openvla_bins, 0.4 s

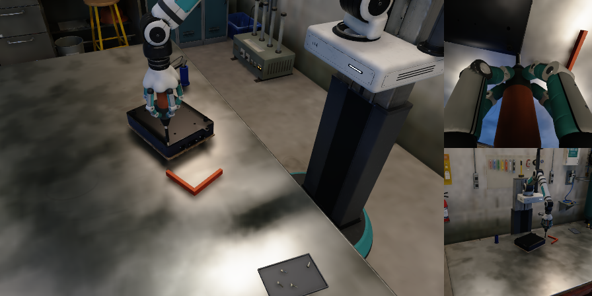R -176 -117 1004, -2 74 67, 1 67 -74, 31, tips 0 -22 146, 21 -6 146, 13 19 146, -14 20 145, -22 -7 146. Base. Camera 773, 2 -76 -65

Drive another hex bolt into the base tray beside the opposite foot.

128 128 128 128 129 129 25 128 128 128 128 128 127 128 128 128 128 128 128 128 128 128 128 128 128
